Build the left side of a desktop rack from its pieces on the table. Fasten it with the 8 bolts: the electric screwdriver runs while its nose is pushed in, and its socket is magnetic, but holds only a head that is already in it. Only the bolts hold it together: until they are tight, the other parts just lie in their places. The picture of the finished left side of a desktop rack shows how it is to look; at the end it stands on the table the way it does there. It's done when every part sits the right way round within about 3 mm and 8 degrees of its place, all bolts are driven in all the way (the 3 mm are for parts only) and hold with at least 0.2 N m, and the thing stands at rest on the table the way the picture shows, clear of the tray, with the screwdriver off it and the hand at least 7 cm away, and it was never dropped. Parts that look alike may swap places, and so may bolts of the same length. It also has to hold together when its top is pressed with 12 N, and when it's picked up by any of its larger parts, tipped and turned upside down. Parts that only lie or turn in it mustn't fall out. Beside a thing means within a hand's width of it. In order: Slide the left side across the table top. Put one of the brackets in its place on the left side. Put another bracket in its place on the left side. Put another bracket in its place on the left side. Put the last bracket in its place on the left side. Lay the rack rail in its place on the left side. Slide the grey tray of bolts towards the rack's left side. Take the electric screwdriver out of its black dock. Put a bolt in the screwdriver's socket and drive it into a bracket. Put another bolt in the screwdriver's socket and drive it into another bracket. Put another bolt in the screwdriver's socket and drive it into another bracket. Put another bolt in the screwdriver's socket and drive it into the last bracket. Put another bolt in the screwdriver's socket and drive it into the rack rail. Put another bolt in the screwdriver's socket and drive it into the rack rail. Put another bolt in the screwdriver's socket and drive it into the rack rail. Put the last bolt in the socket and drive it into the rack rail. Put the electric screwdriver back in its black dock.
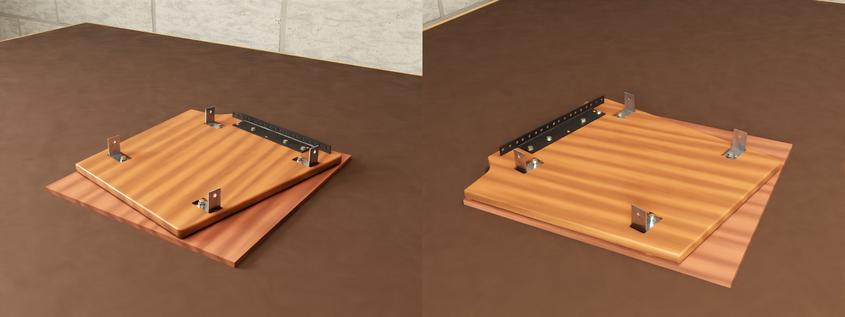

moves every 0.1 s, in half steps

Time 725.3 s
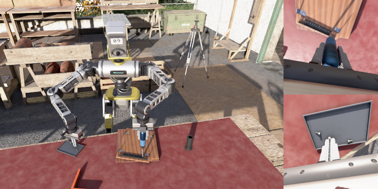C532 R394747488500600500406500534001e354685547 L504707462501600501600499501032e544654522

L498500500
L500500498
hold
hold
hold
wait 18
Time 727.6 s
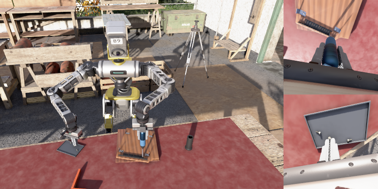C532 R394746488500600500406500533001e353685547 L504707462501600501600499501032e543654521

R500496500
R502490500 L502502500
R504480501500496498500
R511472502500490492500 L500504500
R523470503498476482500 L500506500
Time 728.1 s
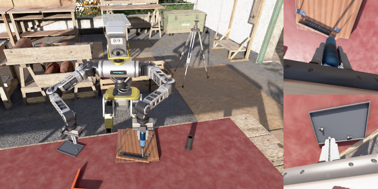C532 R396741488504600500404504528001e353684547 L504707462501600501600499501032e544654522

R540474503495458470500 L500508500
R556482504491444461500 L500508500
R567490505483434453500 L500508500
R573494506475430446500
R575494506467430444500 L500508500
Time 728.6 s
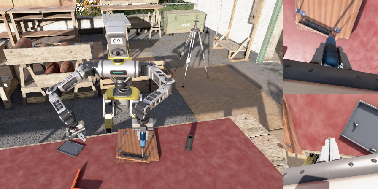C532 R413737490545589499415543469001e351686551 L504708462501600501600499501032e544655522

R573492506461434443500
R571490506453438445500
R571490506447442446500 L502508500
R572490508441448446500
R571488506436456445500 L502510500
